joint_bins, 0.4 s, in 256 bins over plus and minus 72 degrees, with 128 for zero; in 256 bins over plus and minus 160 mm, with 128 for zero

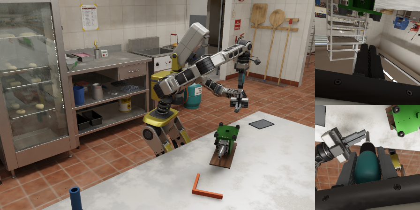R joints 123 2 -92 64 -60 103 -115, 434 28 350, 0 0 -100, -1 -100 0, 34. L joints 32 47 -40 112 -60 42 -64, 424 45 171, 16 -98 -13, 99 16 5, 2. Torso joints 324. Base. Camera 799 -1554 798, -47 81 -35, 86 51 -1

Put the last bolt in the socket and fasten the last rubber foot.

128 128 128 128 128 128 128 58 126 126 128 128 130 126 129 8 128 128 128 128
